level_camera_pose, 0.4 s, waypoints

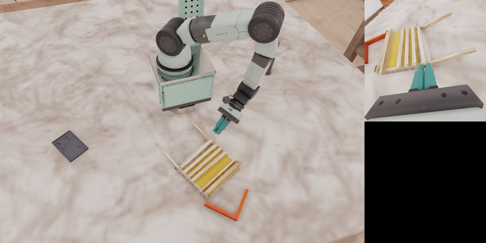R 154 945 700, -57 62 -53, -68 0 73, 6. Camera 1010, 0 78 62, 100 0 0
R539736425443562447432500573006

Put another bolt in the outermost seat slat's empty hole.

R536737422443563447432500573006
